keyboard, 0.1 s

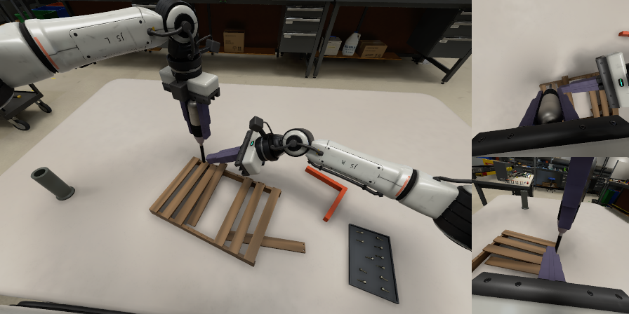R -73 429 378, -83 50 25, 29 0 96, 0. L -102 348 411, 1 100 3, 87 0 -50, 36. Base. Head 6 48. Camera 507, 0 74 67, 100 0 0

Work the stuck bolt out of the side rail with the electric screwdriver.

L> x35
